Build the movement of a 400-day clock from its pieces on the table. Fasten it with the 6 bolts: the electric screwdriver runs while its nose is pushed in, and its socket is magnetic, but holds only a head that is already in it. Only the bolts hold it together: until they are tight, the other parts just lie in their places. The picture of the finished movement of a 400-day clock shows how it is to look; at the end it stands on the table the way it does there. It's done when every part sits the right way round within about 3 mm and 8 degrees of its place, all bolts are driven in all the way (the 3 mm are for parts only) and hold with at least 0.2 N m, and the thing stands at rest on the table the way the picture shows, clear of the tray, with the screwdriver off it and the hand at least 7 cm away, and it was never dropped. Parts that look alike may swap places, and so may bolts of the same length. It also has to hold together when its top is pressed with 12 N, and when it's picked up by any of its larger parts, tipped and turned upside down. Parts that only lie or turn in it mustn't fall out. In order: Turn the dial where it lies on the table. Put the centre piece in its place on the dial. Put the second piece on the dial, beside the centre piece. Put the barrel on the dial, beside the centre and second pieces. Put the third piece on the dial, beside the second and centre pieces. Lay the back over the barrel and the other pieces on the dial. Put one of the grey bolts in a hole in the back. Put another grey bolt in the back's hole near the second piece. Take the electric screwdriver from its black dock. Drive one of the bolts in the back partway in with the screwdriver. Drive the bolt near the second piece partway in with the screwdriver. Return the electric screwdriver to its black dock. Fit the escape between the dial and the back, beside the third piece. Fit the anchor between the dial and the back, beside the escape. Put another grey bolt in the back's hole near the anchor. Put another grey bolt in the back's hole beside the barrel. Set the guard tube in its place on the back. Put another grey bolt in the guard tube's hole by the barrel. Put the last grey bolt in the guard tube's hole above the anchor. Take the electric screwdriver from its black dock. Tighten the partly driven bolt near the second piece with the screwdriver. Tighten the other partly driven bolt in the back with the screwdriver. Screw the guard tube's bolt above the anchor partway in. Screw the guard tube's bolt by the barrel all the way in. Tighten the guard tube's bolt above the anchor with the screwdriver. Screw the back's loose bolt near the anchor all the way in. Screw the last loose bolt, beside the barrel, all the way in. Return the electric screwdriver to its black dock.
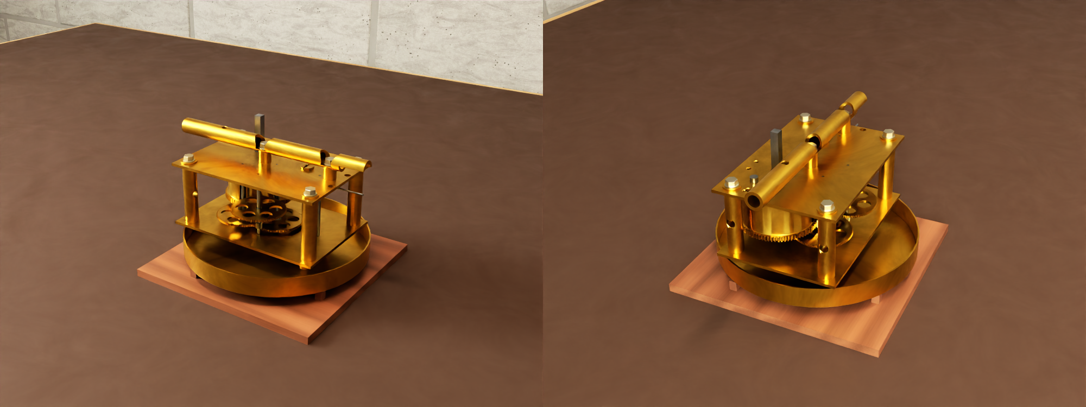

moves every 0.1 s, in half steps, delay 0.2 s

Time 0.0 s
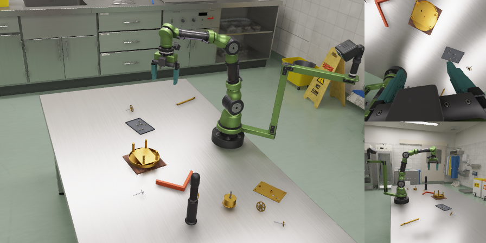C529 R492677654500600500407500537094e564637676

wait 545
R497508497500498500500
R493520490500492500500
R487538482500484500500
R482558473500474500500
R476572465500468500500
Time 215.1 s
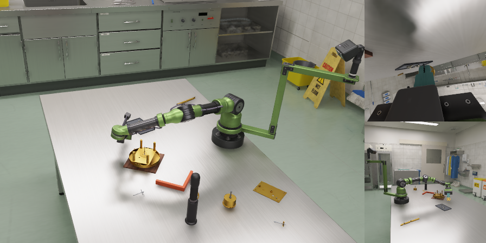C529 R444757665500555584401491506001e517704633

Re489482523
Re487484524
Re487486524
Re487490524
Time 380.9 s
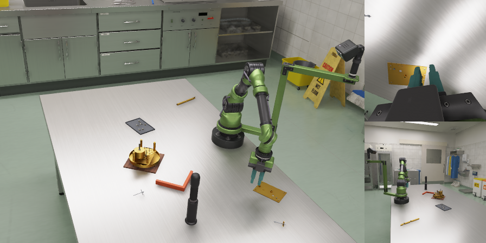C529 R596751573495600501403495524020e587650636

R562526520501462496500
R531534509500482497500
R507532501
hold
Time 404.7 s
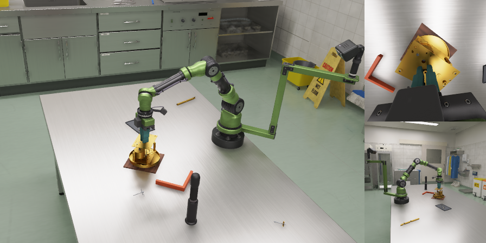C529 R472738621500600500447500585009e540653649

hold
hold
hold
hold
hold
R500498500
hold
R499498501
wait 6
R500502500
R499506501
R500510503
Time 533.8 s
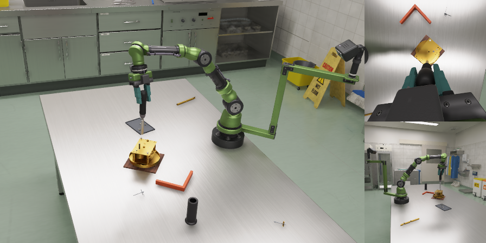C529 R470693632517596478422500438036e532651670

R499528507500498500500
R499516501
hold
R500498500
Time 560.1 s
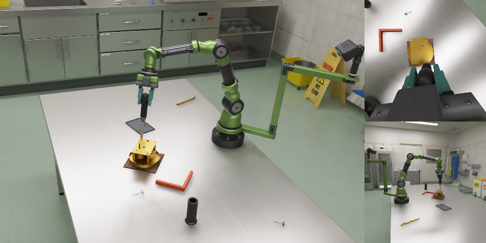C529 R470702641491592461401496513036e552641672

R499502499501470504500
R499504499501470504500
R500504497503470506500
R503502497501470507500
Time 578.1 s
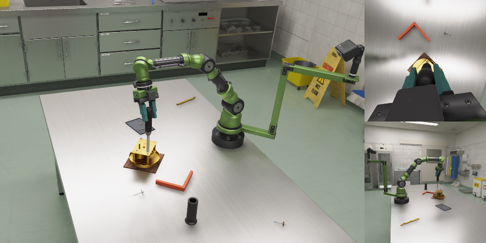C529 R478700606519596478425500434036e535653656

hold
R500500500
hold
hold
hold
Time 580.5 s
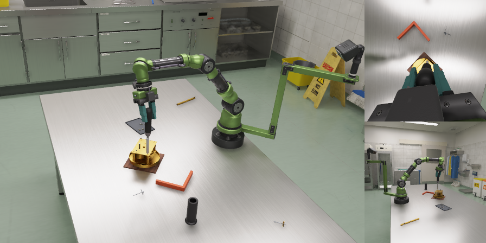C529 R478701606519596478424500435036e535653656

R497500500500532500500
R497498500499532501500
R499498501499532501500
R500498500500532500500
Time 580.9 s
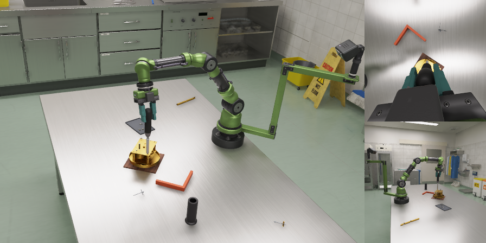C529 R477702606514596475412500453036e538651657

R500500500500532500500
R500500500500534500500
R500500500501534499500
R500498500501532499500
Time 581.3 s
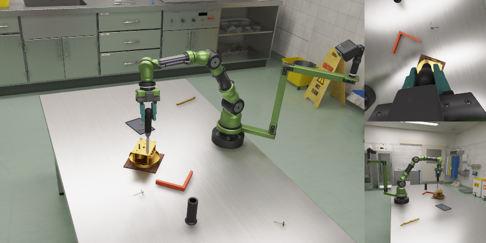C529 R477702606507596471403500476036e542648658

R500498500500532500500
R499500501500532500500
R499500501500530497500
R500500500501518499500
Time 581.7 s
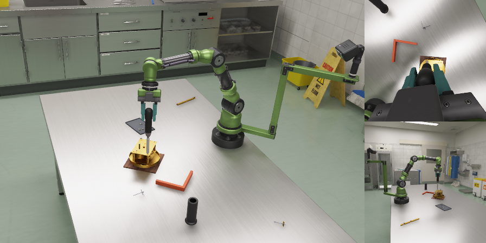C529 R477702606499596471400500501036e546646659

R500502500
hold
hold
hold
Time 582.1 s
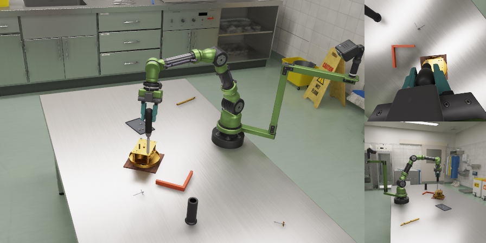C529 R477702606496596472401500515036e548645658

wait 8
R500500500
hold
R500500500
R500500500
hold
hold
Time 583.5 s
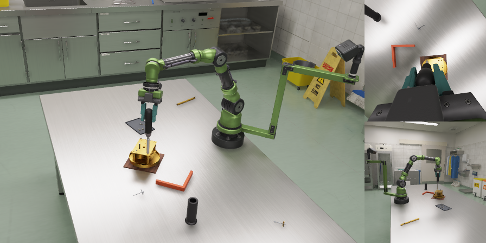C529 R477702606496596472401500515036e548645658

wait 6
R500502500
R500504500
R500506497
R500508497
hold
hold
hold
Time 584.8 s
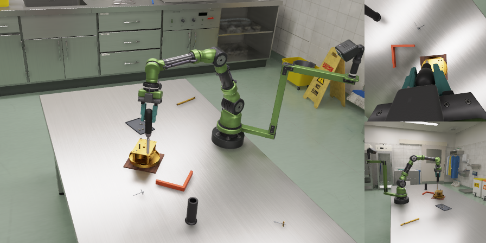C529 R477703606496596472401500515036e548645658

hold
hold
hold
hold
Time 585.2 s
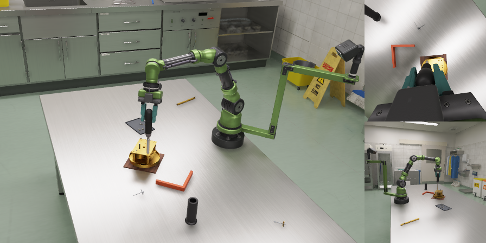C529 R477703606496596472401500515036e548645658

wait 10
R500506500
R500508500
hold
hold
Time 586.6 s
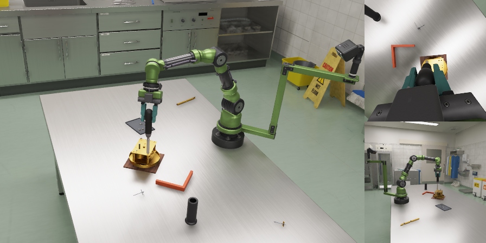C529 R477703606496596472401500515036e548645658

hold
hold
hold
hold
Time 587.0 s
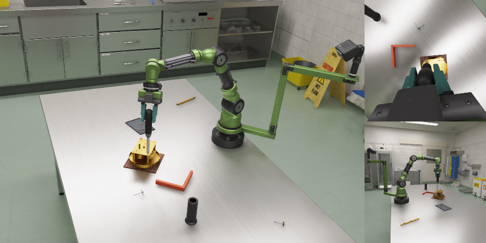C529 R477703606496596472401500515036e548645658

hold
hold
hold
hold
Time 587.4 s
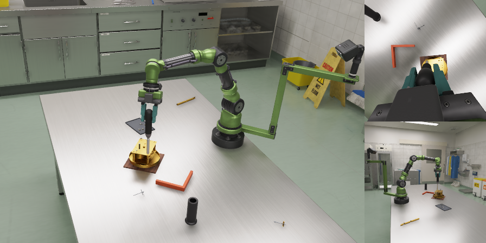C529 R477703606496596472401500515036e548645658

hold
hold
hold
R500500500
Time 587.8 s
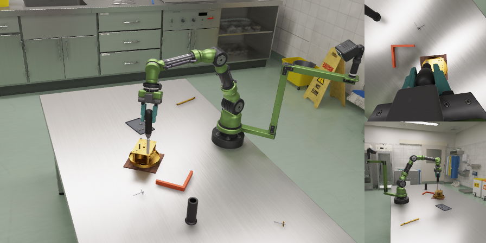C529 R477703606496596472401500515036e548645658

R500492500
R500480500
R499464499
R499460496
R499468493
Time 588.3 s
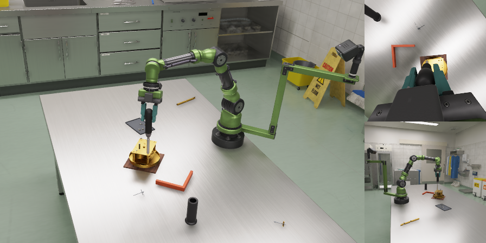C529 R477702606496596472401500515036e548645658

R500480494
hold
hold
R500498500
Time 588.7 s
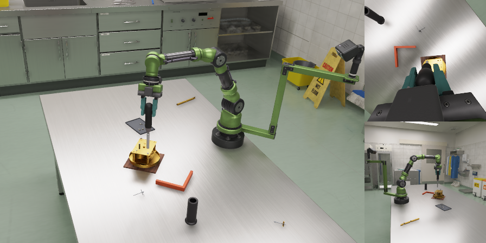C529 R477695605496596472401500515036e547646658

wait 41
R500496500
R500490497500502500500
R504482493
R509486480
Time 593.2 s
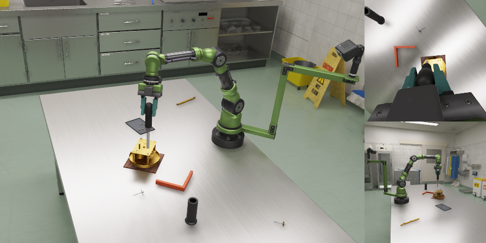C529 R477695605496596471401500515036e547646658

R516492465499502501500
R527500448497504500500
R538502434496504501500e520502475
R544502420497504503500
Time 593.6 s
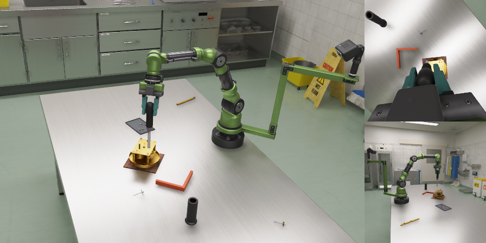C529 R479692601495596471401500516036e548646656

R548500412499506501500
R551498412497506500500
R551498415496506501500
R553498420496506501500
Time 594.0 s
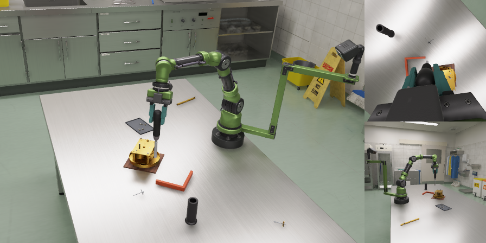C529 R488693584493595470402499520036e552647650

R554500421496506501500
R555500420496506501500
R557498418496506501500
R561498420496504501500
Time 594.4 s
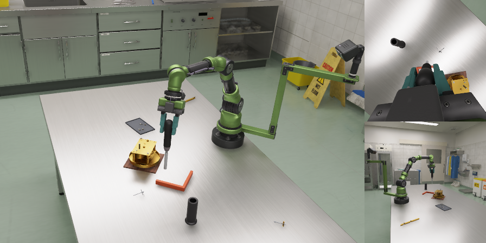C529 R499693566491594468403499525036e555649643

R562500421496504501500
R560498424494504500500
R557498429494506500500
R557498435
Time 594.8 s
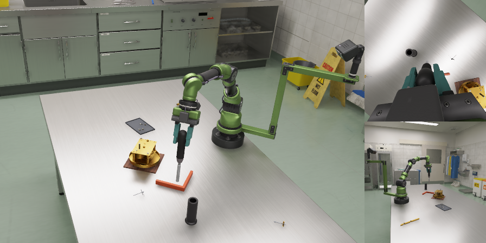C529 R513693548489593466404499528036e558655634

R554498441497504500500
R534510461
R511522480501500499500
R500518494
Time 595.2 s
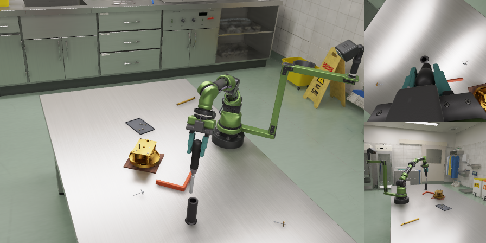C529 R525693533487592464405499532036e560664623

hold
hold
hold
R500498500
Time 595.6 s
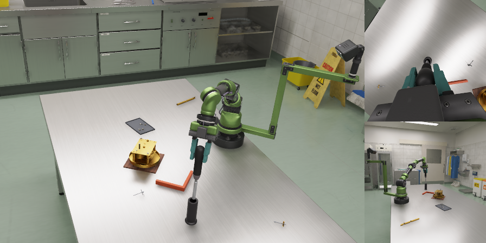C529 R527697531488593464405500532036e560667621

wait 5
R500502500
R499508499
R500514497501500499500
R499518499503500500500
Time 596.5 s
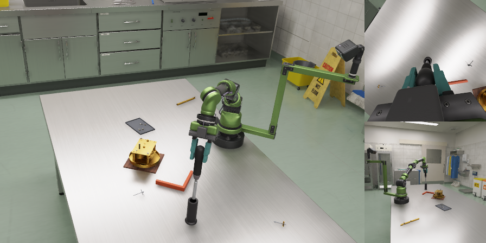C529 R526697531488593464405500532036e560667621

R497520497503500500500
R497522494503500500500
R496528493504500499500
R496536493504500499500
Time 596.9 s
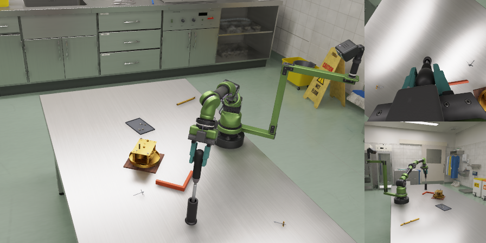C529 R526701530488593466405500532036e560668620

R499540493504500499500
R499540493504500499500
R497538494504500499500
R497538494504500499500
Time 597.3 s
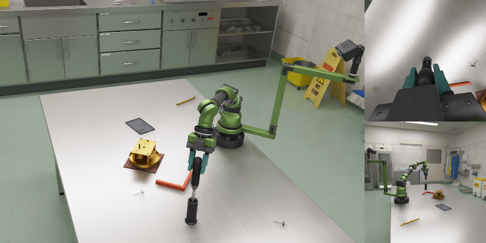C529 R525709529489594469405499532036e559672617

R500534497
R500524500501502499500
R500514500501500499500
R499512501
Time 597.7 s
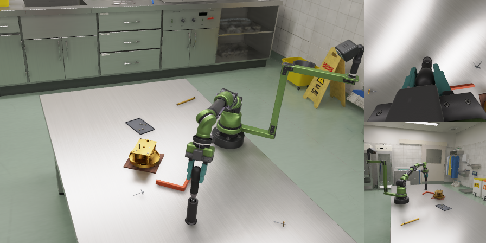C529 R525718527490595472405499532036e558675616

R499510501
R500510500
R500512500
R500512500
